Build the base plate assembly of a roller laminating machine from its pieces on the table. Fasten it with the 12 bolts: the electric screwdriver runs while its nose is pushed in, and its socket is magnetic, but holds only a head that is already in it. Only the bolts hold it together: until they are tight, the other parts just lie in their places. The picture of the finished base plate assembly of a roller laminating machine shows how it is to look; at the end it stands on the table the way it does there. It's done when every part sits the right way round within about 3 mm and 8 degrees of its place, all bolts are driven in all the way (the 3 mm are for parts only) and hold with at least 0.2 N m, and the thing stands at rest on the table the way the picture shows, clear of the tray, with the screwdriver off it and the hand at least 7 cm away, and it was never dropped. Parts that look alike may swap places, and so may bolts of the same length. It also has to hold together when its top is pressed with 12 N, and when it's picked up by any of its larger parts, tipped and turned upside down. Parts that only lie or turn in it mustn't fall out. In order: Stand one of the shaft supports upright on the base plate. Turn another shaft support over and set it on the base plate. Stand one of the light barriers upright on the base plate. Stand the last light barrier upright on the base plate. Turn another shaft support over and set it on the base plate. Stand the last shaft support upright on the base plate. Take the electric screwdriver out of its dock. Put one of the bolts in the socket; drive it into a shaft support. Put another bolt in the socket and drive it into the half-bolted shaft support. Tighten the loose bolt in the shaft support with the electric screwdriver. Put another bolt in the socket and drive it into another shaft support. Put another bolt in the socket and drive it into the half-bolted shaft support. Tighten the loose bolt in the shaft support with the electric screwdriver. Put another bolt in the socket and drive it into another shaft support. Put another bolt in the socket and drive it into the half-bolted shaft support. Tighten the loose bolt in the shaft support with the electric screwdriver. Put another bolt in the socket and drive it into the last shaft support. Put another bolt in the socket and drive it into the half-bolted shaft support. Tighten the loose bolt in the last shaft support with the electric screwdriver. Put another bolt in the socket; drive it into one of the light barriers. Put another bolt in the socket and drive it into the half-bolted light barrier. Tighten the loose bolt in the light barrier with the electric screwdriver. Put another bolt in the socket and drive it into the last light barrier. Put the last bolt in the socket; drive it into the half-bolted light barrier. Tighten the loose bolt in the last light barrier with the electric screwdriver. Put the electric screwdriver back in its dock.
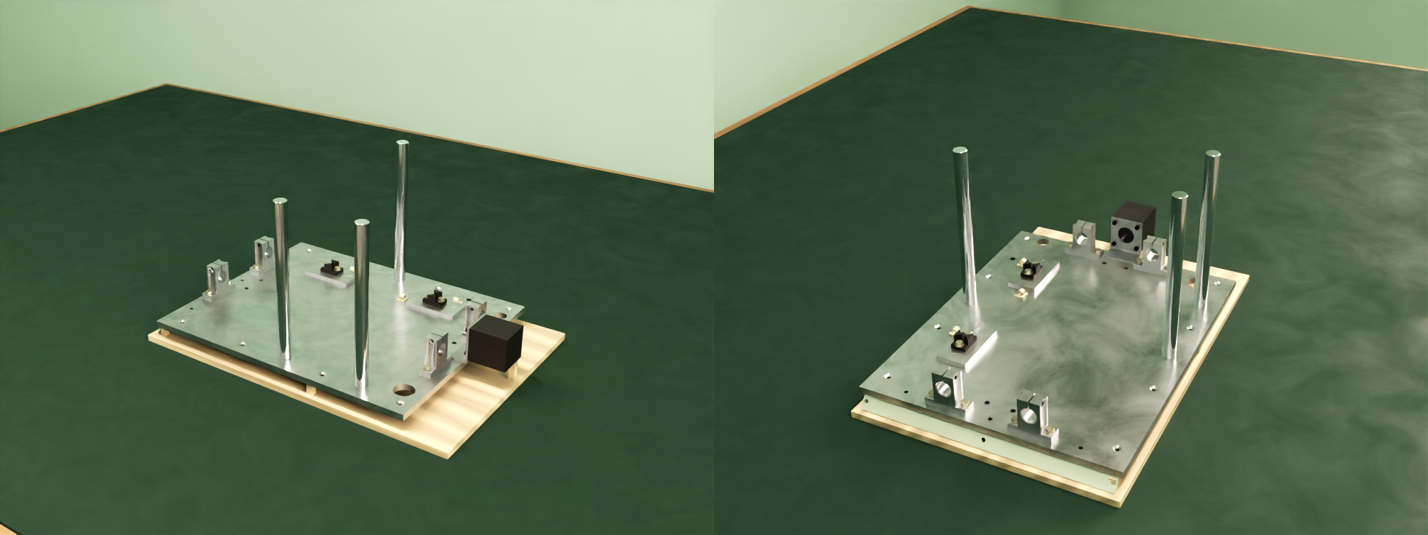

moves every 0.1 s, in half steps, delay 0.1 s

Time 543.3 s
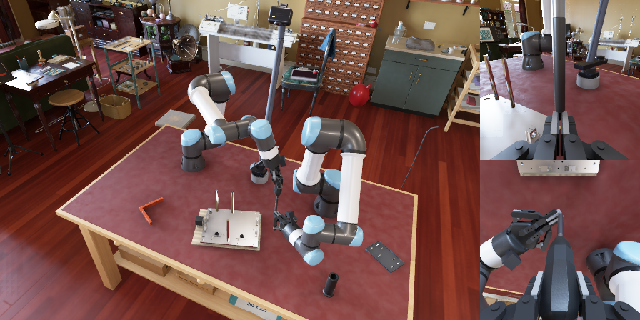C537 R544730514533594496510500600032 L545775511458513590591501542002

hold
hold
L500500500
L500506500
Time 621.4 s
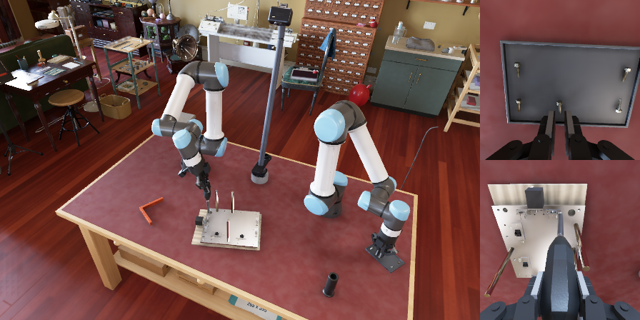C537 R464756533534594496510500599032 L662804477500600500555500416010

R499502498
R499502498
R500504500
R500506500
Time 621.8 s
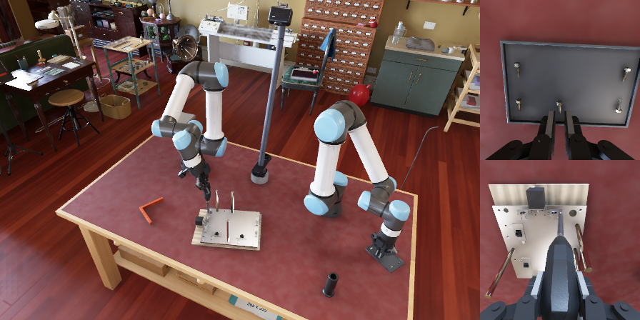C537 R464756532534594496510500599032 L662804477500600500555500416010

R500504500
hold
hold
hold
hold
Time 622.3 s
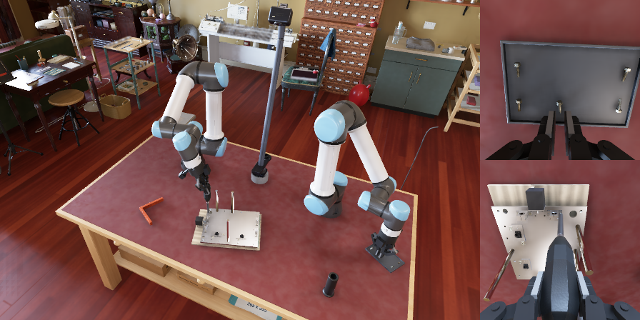C537 R464758532534594496510500599032 L662804477500600500555500416010

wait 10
R500500500
R500504500
R500506500
R500504500
hold
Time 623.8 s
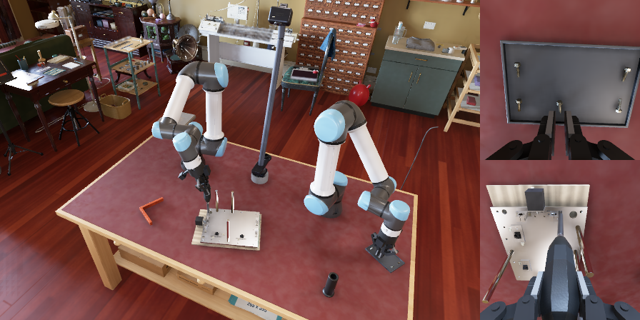C537 R464759532534594496510500599032 L662804477500600500555500416010

R500500500
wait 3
R500502500
R500504500
R500508500
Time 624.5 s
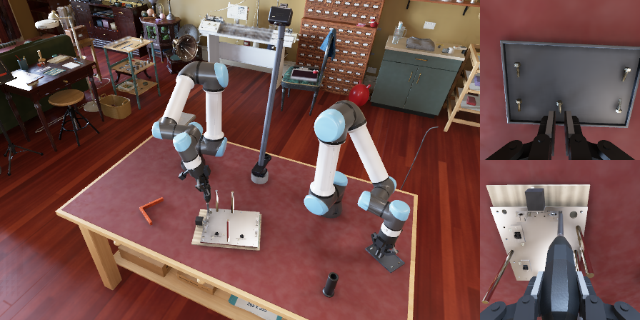C537 R464759532534594496510500599032 L662804477500600500555500416010

R500510500
R500510500
hold
hold
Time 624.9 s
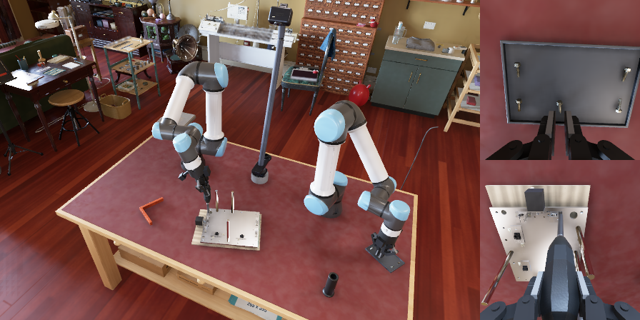C537 R464760532534594496510500599032 L662804477500600500555500416010

hold
hold
hold
hold
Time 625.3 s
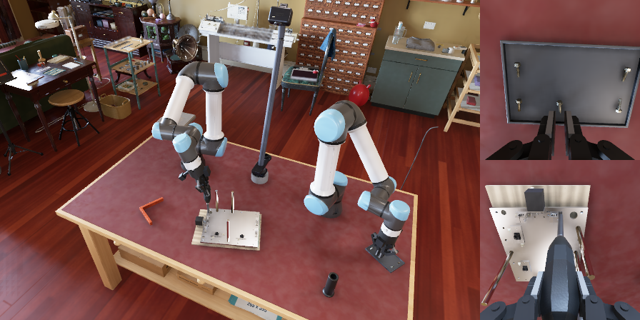C537 R464760532534594497510500599032 L662804477500600500555500416010

hold
hold
hold
hold
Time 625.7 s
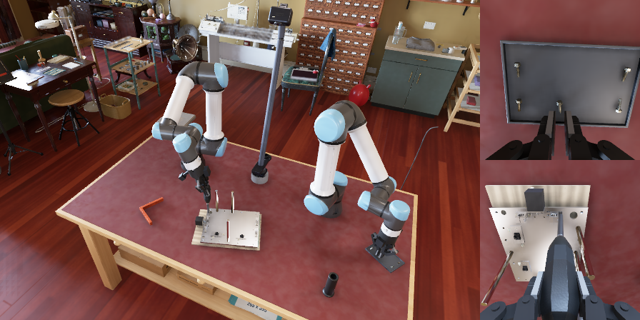C537 R464760532534594497510500599032 L662804477500600500555500416010

hold
hold
hold
hold
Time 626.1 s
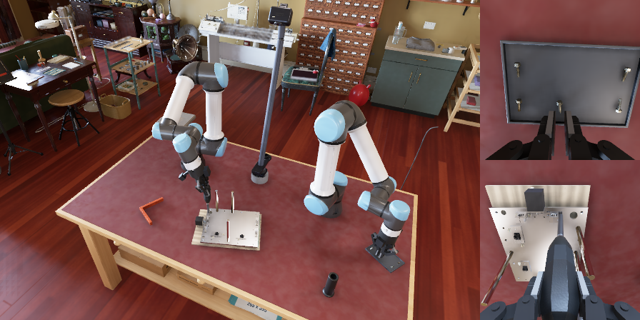C537 R464760532534594497510500599032 L662804477500600500555500416010

hold
hold
hold
hold
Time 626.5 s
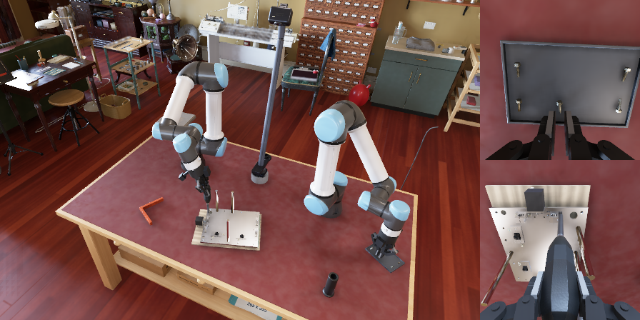C537 R464760532534594496510500599032 L662804477500600500555500416010

hold
hold
hold
hold
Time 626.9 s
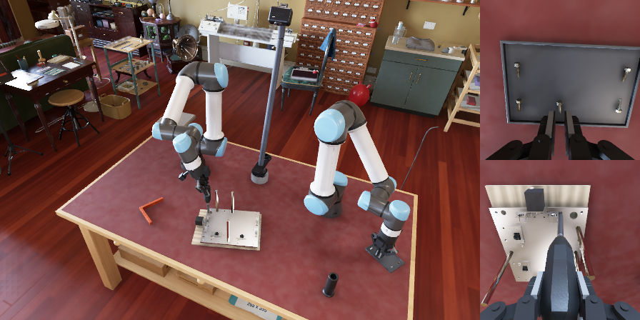C537 R464760532534594496510500599032 L662804477500600500555500416010

hold
hold
hold
hold
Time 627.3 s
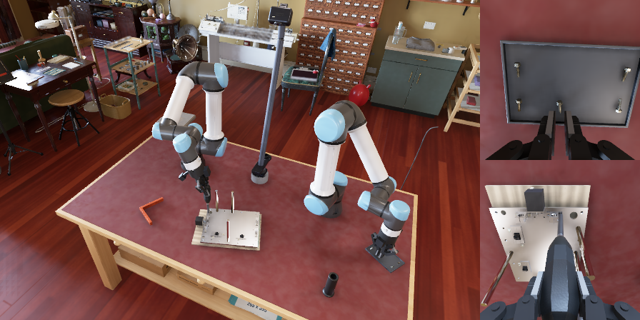C537 R464760532534594496510500599032 L662804477500600500555500416010

hold
hold
hold
hold
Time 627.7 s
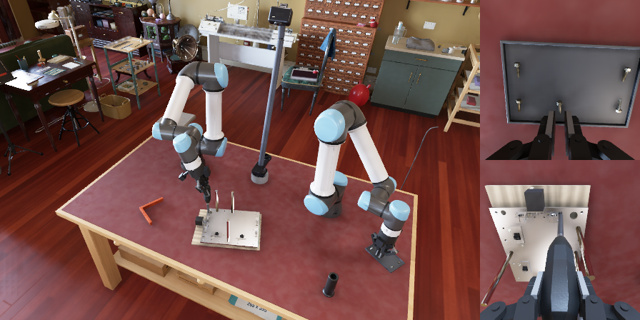C537 R464760532534594496510500599032 L662804477500600500555500416010

L500502500
L500504500500498500500
L500508500
L500512500500498500500
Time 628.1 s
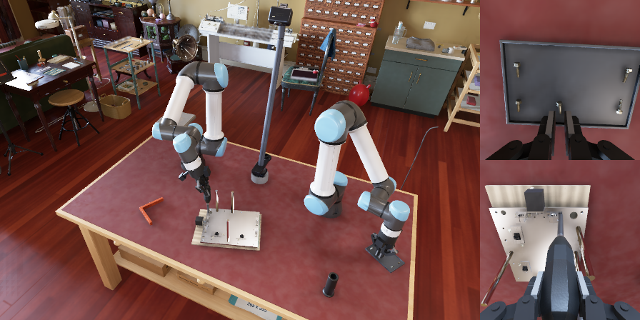C537 R464760532534594496510500599032 L662804477500600500555500417010

L500510500
L500506500500500500503
L500504500500500500503
L500502500500500500503
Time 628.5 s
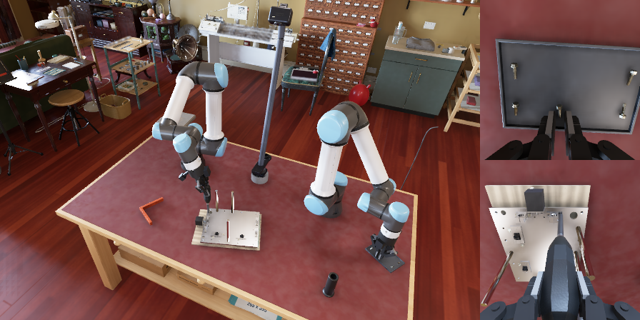C537 R464760532534594496510500599032 L662806477500600500556500417014

L500500500500500500495
hold
hold
hold
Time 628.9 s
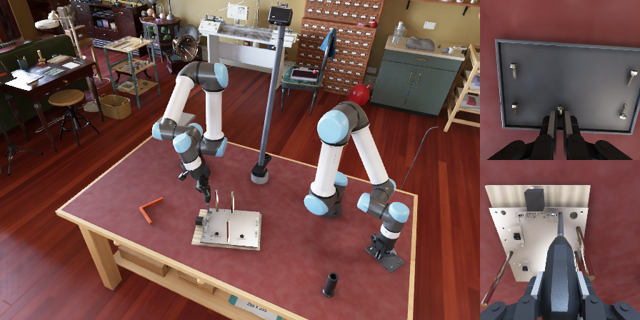C537 R464760532534594496510500599032 L662806477500600500556500417006

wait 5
L503500501
L506500504
L504502505
L501502502
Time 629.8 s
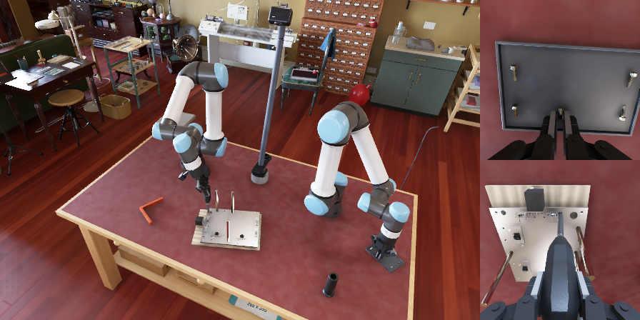C537 R464760532534594496510500599032 L662806478500600500556500417006

hold
L500500500500500500504
L500500500500500500504
L500500500500500500495
